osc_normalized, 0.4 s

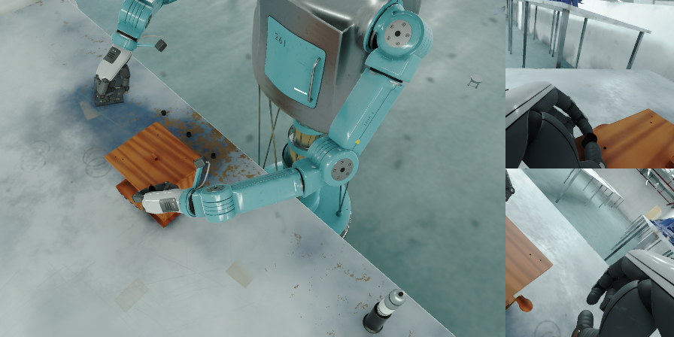R 515 -269 240, 18 4 -98, 97 18 18, 3, tips 18 34 107, 18 60 108, 6 44 74. L 590 -14 170, -18 -81 -56, -97 25 -4, 4, tips 17 -34 106, 19 -60 108, 6 -45 63. Base. Camera 802 579 1042, -40 -44 -80, -74 67 1

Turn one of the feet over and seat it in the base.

[0.000, 0.000, 0.000, 0.000, 0.000, 0.000, 0.95, 0.000, 0.000, 0.000, 0.000, 0.000, 0.000, 0.000, 0.000, 0.000, 0.000, -0.001, -0.043, -0.001, 0.001, -0.007, 1.00, -0.002, 0.006, 0.005, -0.001, -0.010, 0.005, 0.000, 0.000, 0.000, 0.000, 0.000, 0.000]
